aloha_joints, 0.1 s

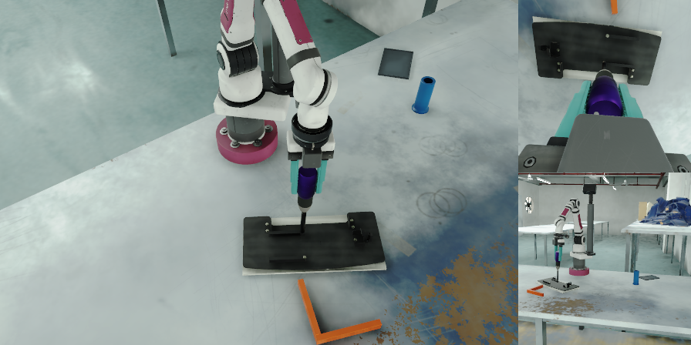R joints -38 14 113 -20 62 9, 281 202 188, 4 -3 -100, 24 -97 3, 37. Camera 812 264 857, -63 -18 -76, -21 98 -6
[-0.657, 0.243, 1.966, -0.353, 1.079, 0.161, 0.46]

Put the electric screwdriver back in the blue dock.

[-0.738, 0.289, 1.914, -0.455, 1.137, 0.270, 0.00]
